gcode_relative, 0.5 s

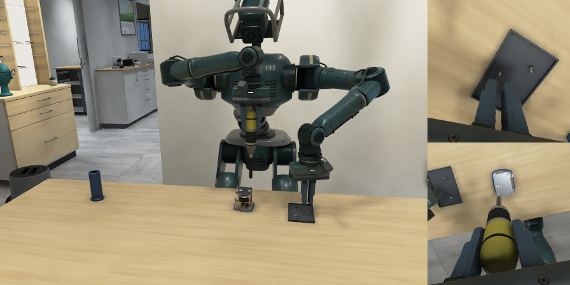R 460 18 269, 0 -1 -100, 0 -100 1, 35. L 497 196 45, 0 -1 -100, 29 -96 1, 8. Base. Camera 1529 115 530, -94 -19 -28, -19 98 -3

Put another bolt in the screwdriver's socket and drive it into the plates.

T1 G91 G1 X0.0 Y0.0 Z0.0 A0.0 B0.0 C0.0 S0.0
T2 G91 G1 X0.4 Y-0.2 Z-21.8 A0.0 B0.0 C0.0 S9.0
